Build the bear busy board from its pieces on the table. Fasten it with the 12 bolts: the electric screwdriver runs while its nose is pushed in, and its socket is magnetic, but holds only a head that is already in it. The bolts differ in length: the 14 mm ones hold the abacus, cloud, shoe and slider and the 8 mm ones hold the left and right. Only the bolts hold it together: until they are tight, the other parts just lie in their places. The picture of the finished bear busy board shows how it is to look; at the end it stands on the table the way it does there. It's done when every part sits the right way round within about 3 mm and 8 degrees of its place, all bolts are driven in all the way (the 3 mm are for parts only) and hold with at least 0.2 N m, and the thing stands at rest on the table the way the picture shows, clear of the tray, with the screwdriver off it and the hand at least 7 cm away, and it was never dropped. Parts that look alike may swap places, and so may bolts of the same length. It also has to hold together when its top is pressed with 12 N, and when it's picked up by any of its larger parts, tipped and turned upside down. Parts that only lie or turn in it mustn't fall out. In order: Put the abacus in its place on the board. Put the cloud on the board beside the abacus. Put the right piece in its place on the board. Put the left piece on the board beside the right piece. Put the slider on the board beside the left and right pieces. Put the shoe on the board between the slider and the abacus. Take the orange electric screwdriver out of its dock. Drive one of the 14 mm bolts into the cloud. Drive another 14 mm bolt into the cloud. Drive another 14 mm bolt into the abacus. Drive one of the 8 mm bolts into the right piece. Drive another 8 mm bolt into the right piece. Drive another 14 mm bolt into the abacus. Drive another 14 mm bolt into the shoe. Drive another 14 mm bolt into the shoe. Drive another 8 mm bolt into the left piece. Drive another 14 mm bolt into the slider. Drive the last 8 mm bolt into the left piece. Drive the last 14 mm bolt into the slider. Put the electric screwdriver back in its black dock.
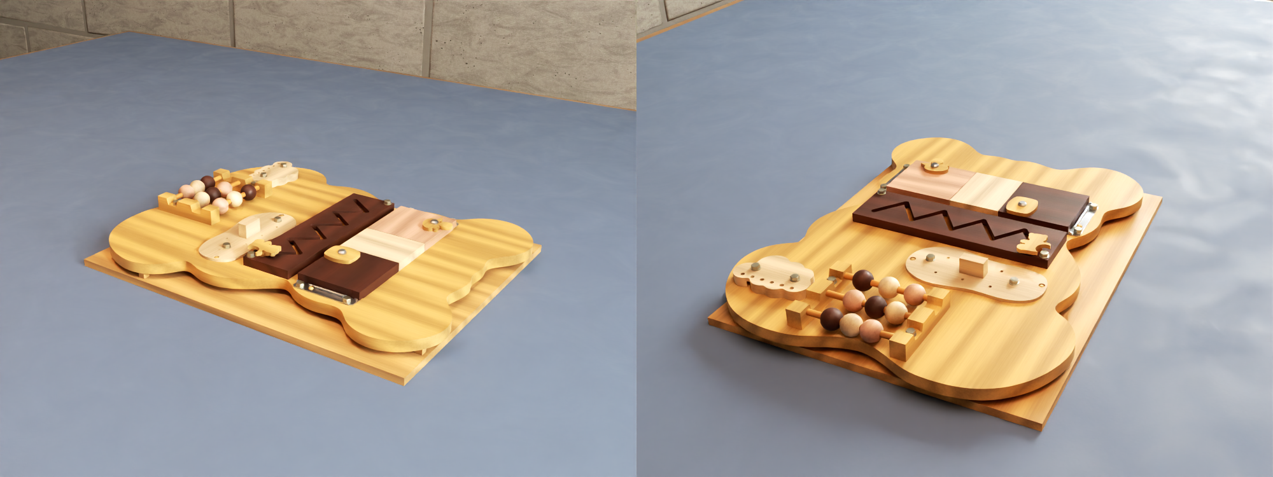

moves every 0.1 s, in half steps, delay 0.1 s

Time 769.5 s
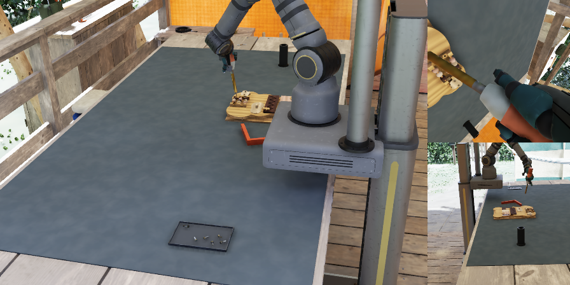C527 R518649706577538551438529573000t557579565i517526568m504521556e537565625

R518550569522536513500
R515550565520534512500
R509548551516528510500
R504544538513520507500
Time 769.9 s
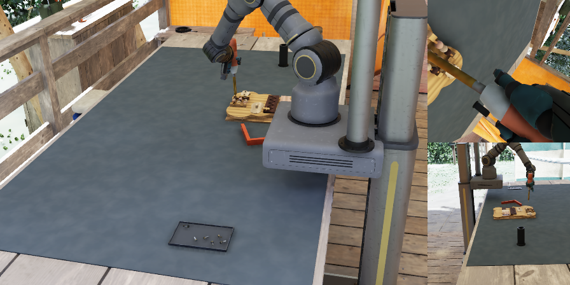C527 R522658718584539537455514588000t557579565i517526568m504521556e529578635

R500528520
hold
hold
R500500500500500502500
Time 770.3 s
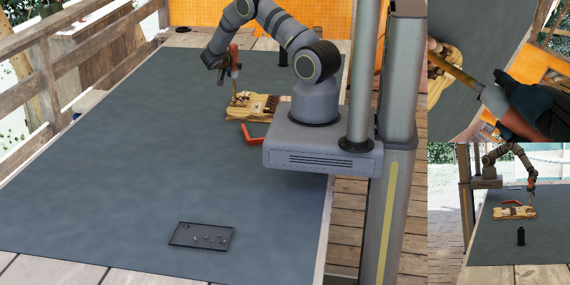C527 R523664723586539531463508593000t557579565i517526568m504521556e526586640

hold
R500498500500500502500
hold
hold
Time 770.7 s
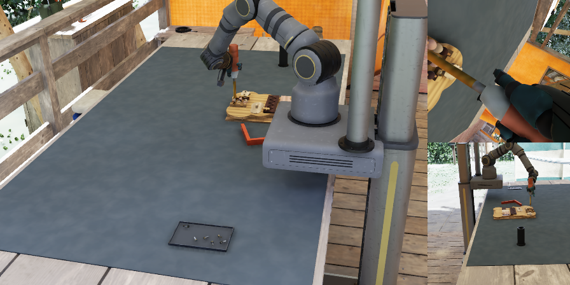C527 R523664723586540531463508593000t557579565i517526568m504521556e526586640

hold
hold
hold
hold
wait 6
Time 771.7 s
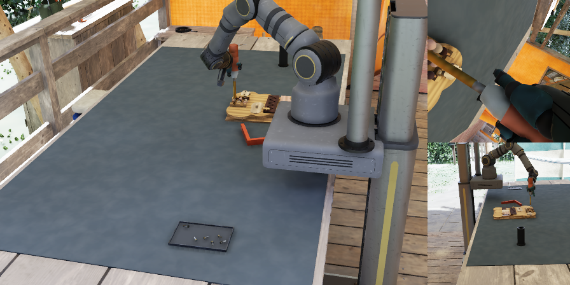C527 R523664723586540531463507593000t557579565i517526568m504521556e526586640

hold
hold
hold
hold
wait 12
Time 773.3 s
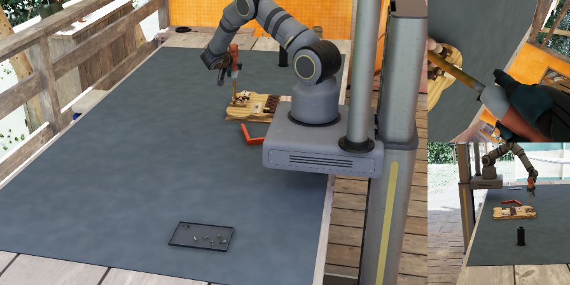C527 R523664723586540531463507593000t557579565i517526568m504521556e526586640

hold
R498502500
R497504497500500502500
R497508497
R498510500
R500510500
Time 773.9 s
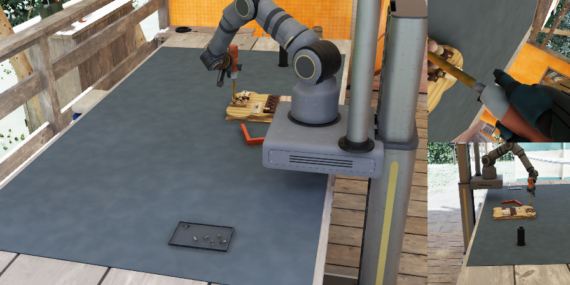C527 R523665723586540531463507593000t557579565i517526568m504521556e525586640

R500510500
R500510500
R498510500
R498510500
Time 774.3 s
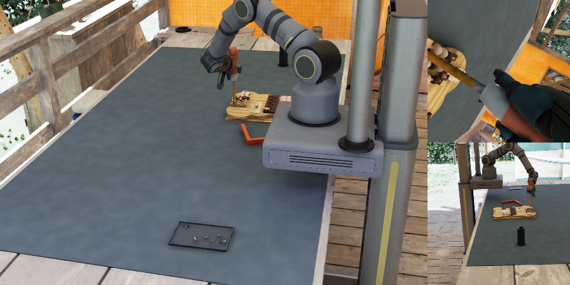C527 R523667723586540531463507593000t557579565i517526568m504521556e525588640

R498508500
R500508500
R500510500
hold
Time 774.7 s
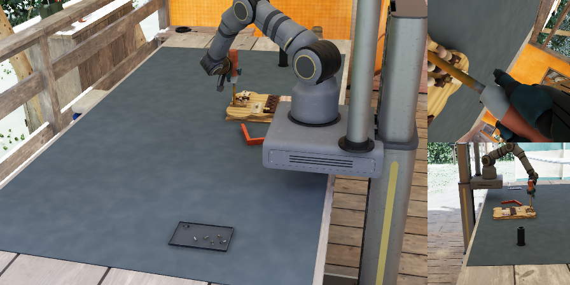C527 R523669723586540531463507593000t557579566i517526568m504521556e524589641

R500498500
hold
Ri501499492
hold
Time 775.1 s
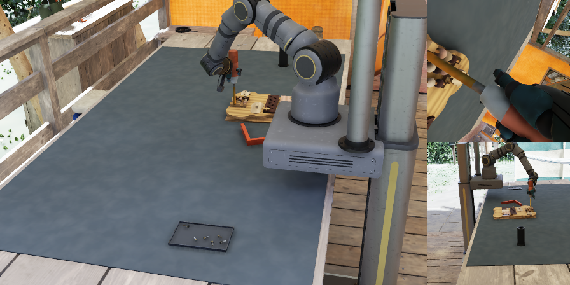C527 R523670723586541531463507593000t557579566i517526568m504521556e524589641

hold
Ri500499492
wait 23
R498502498
R500508498
R500510498
hold
hold
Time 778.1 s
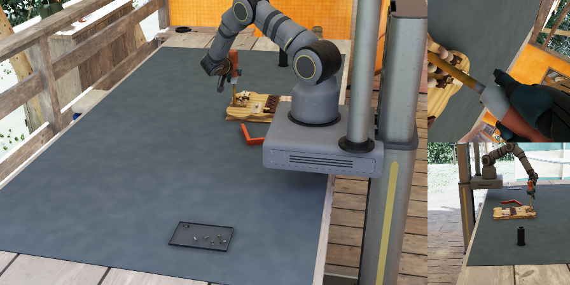C527 R523670723586541531463507593000t557579566i517526568m504521556e524590641

R498506500
hold
hold
hold
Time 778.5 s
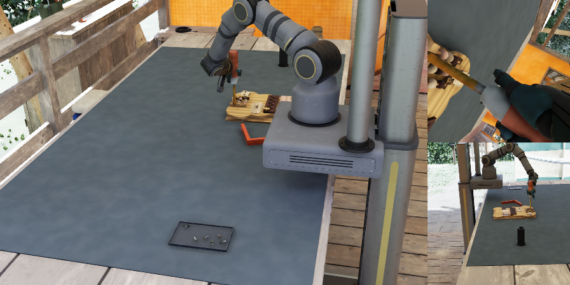C527 R523670723586541531463507593000t557579566i517526568m504521556e524590641

hold
hold
hold
R500506500
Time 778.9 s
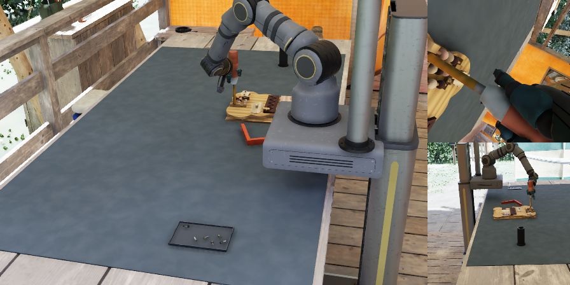C527 R523670723586541531463507593000t557579566i517526568m504521556e524590641

hold
hold
hold
hold
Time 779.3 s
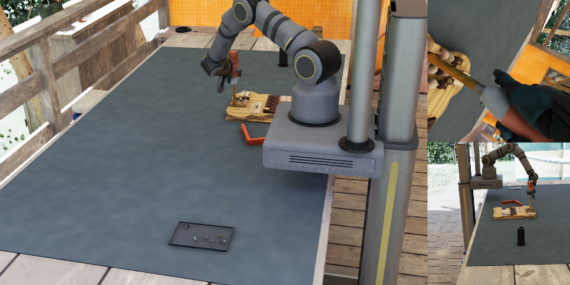C527 R523671723586541531463507593000t557579566i517526568m504521556e524590641

hold
hold
hold
hold
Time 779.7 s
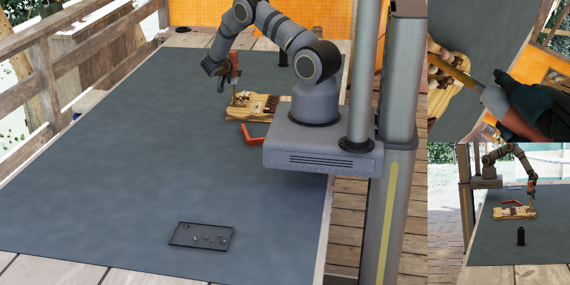C527 R523671723586541531463507593000t557579566i517526568m504521556e524590641

R498506500
hold
hold
hold
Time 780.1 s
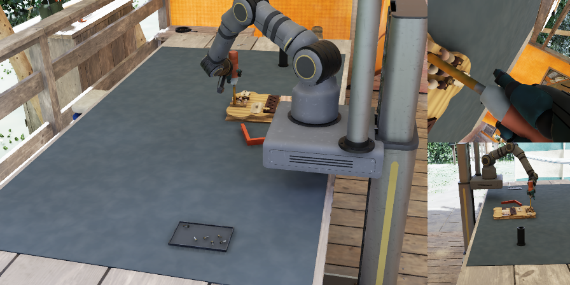C527 R523671723586541531463507593000t557579566i517526568m504521556e524590641

hold
hold
hold
R498506500
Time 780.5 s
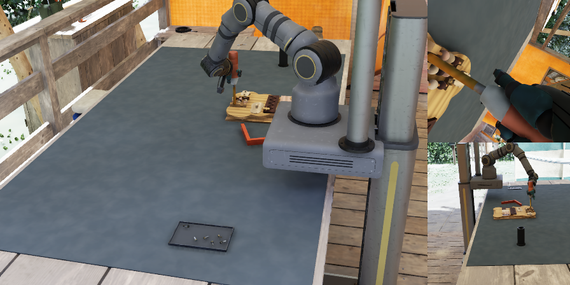C527 R523671723586541531463507593000t557579566i517526568m504521556e524590641

hold
hold
hold
hold
